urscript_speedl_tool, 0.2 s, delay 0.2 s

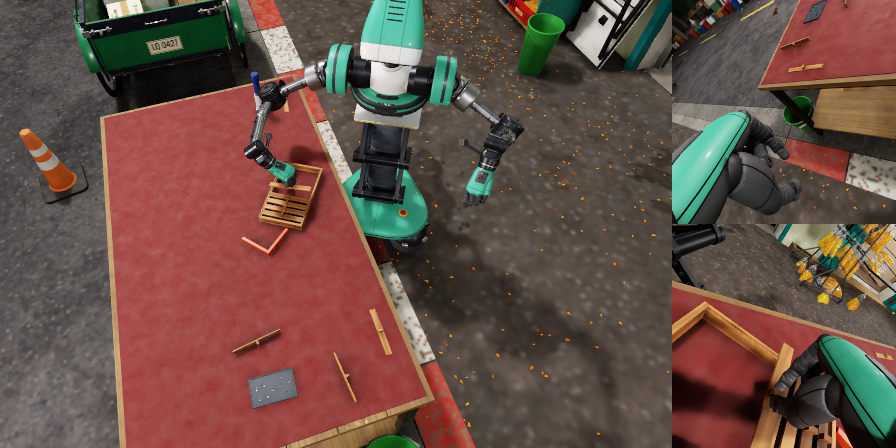R -213 1495 1222, 7 100 -2, 97 -7 -24, 0, tips 15 36 125, 16 54 126, 6 45 64, -10 42 58, -21 41 52. L 435 1318 991, -1 100 0, 46 0 89, 14, tips 15 -26 124, 15 -67 126, 6 -43 75, -10 -40 66, -21 -39 59. Base. Camera 1579, -1 83 56, 100 2 0

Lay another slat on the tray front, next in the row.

speedl(in_tool([0.000, -0.001, 0.032, 0.00, 0.00, 0.00]), a=5) # right
rq_move(255) # right
set_thumb([0.000, 0.000, 0.000]) # right
set_index([0.000, 0.000, 0.000]) # right
set_middle([0.000, 0.000, 0.000]) # right
set_ring([0.000, 0.000, 0.000]) # right
set_little([0.000, 0.000, 0.000]) # right
speedl(in_tool([0.000, 0.000, 0.000, 0.00, 0.00, 0.00]), a=5) # left
rq_move(217) # left
set_thumb([0.000, 0.000, 0.000]) # left
set_index([0.000, 0.000, 0.000]) # left
set_middle([0.000, 0.000, 0.000]) # left
set_ring([0.000, 0.000, 0.000]) # left
set_little([0.000, 0.000, 0.000]) # left
set_base([0.000, 0.000, 0.00])
